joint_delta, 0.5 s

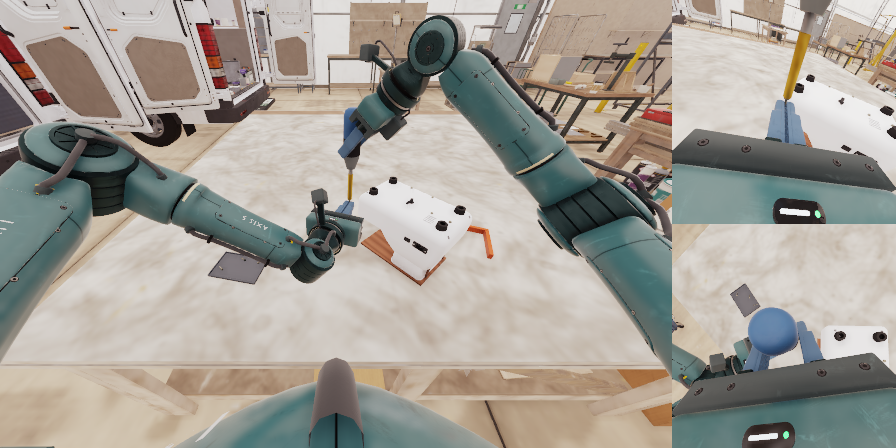R joints 84 22 -51 84 77 -88 1, 570 -30 364, 35 50 -79, 82 -57 1, 36. L joints 100 14 -126 109 -5 -71 -56, 559 -29 222, 93 -34 -13, -34 -94 0, 2. Torso joints 362. Base. Head 0 40. Camera 115 0 540, 77 0 -64, 0 -100 0

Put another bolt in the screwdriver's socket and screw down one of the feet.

R516492463565378473762491 L500500500500500499500498 B500500500
